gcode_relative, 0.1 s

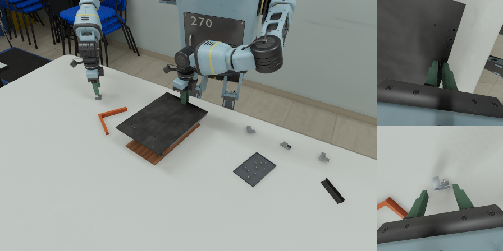R 303 -499 52, 0 0 -100, -88 -48 0, 56. L 309 -46 108, -1 -1 -100, -95 31 1, 11. Base. Camera 1220 262 826, -71 -22 -67, -32 95 3

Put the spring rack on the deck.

T1 G91 G1 X-0.6 Y0.3 Z-8.3 A0.0 B0.0 C-0.4 S56.1
T2 G91 G1 X-0.3 Y-0.6 Z0.1 A0.0 B0.0 C0.0 S11.5
